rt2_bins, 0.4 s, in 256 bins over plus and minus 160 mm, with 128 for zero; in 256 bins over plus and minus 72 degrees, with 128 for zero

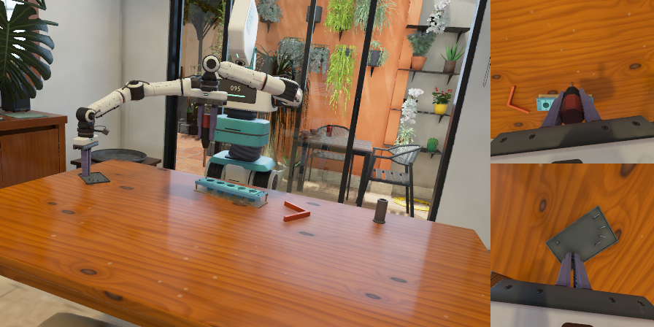R 507 -529 15, 0 0 -100, 96 27 0, 7. L 519 49 271, -1 0 -100, 2 -100 0, 34. Base. Camera 1724 634 500, -92 -32 -23, -35 93 10

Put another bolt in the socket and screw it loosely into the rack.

0 128 128 132 128 128 128 243 128 128 128 128 128 128 255 128 128 128
